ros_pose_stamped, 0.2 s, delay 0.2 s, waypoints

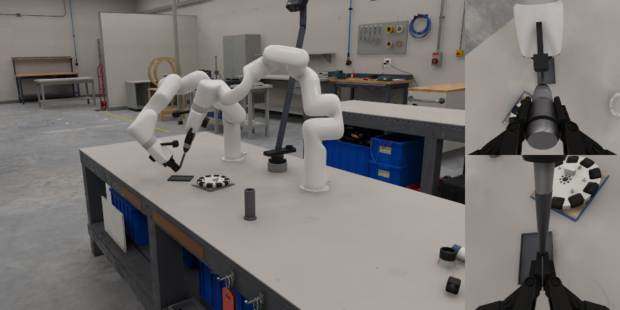R 505 -157 833, -59 28 -75, 65 72 -25, 2. L 462 -63 985, 13 -44 -89, -70 -68 23, 34. Camera 1299 1582 1344, -53 -82 -24, -84 55 -2
right_pose: {position: {x: 0.5045, y: -0.1571, z: 0.8326}, orientation: {x: -0.377, y: -0.857, z: -0.010, w: 0.351}}
right_gripper: {position: 0.0019}
left_pose: {position: {x: 0.4616, y: -0.0632, z: 0.9848}, orientation: {x: 0.905, y: -0.355, z: 0.144, w: 0.186}}
left_gripper: {position: 0.0337}

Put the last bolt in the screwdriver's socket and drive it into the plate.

right_pose: {position: {x: 0.5017, y: -0.1608, z: 0.8347}, orientation: {x: -0.439, y: -0.837, z: -0.060, w: 0.322}}
right_gripper: {position: 0.0000}
left_pose: {position: {x: 0.4613, y: -0.0634, z: 0.9860}, orientation: {x: 0.905, y: -0.354, z: 0.147, w: 0.184}}
left_gripper: {position: 0.0005}
